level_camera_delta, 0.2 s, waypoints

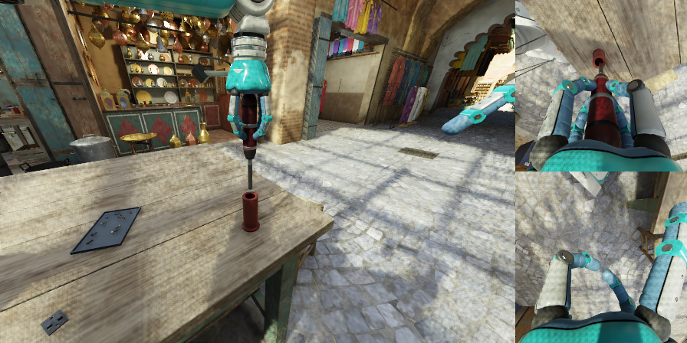R 308 48 170, 0 100 0, 21 0 98, 8, tips 0 -11 111, 96 0 109, 0 11 111, -96 0 108. L -17 78 358, -1 100 2, -77 -3 64, 22, tips 0 18 123, 18 0 122, 0 -18 122, -18 0 122. Base. Head 7 25. Camera 327, 0 42 91, 100 0 0

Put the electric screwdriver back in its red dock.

R500500500500500500499t500500500i501500500m500500500r500500500 L500522496500500500485t500477485i467496476m501535473r533496476 B500500500
